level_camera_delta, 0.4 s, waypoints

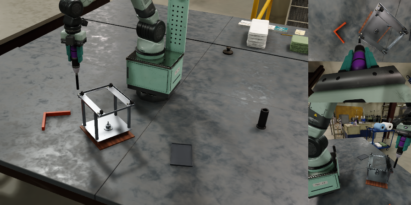R -313 654 1395, 0 100 0, 98 0 -19, 33. Camera 1026, 2 53 85, 100 -4 0

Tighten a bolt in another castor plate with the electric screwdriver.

R506500507500500500467
